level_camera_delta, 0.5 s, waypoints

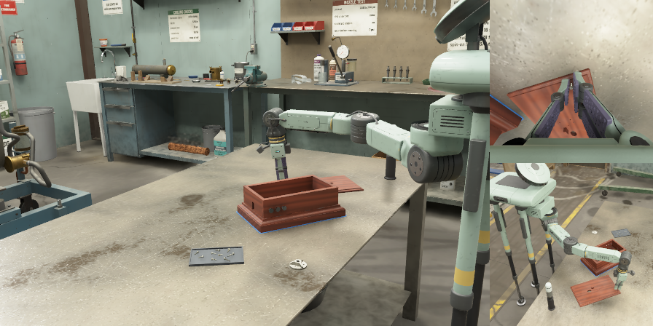R 131 564 1784, 12 99 -1, 13 -1 99, 6. Base. Camera 1359, -1 27 96, 100 3 0

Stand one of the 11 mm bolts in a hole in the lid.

R500504500500500500514
